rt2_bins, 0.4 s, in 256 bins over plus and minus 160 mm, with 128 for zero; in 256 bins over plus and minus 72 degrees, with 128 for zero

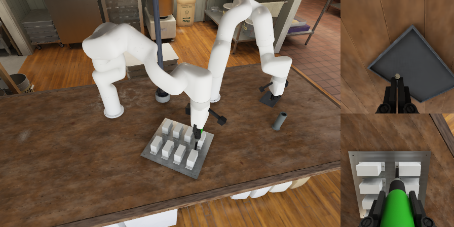R 489 71 983, 5 6 -100, 79 -61 0, 34. L 208 700 812, 3 16 -99, -98 17 0, 2. Camera 989 -171 1624, -68 16 -71, 22 98 0

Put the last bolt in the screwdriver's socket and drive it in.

0 128 128 128 128 128 128 255 158 68 138 112 126 132 255
